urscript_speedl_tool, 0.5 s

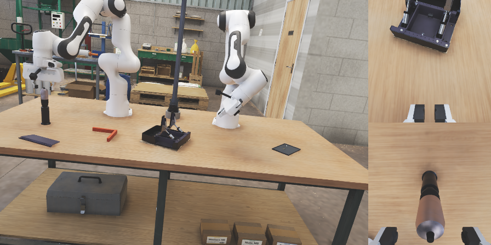R -705 323 1414, -1 100 -2, -100 -1 4, 70. L 223 350 1327, -64 77 2, 3 0 100, 11. Camera 527, 3 30 95, 99 -10 0

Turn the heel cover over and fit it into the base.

speedl(in_tool([0.105, -0.054, -0.027, 0.00, 0.01, 0.70]), a=5) # right
rq_move(1) # right
speedl(in_tool([0.000, 0.000, 0.000, 0.00, 0.00, 0.00]), a=5) # left
rq_move(221) # left
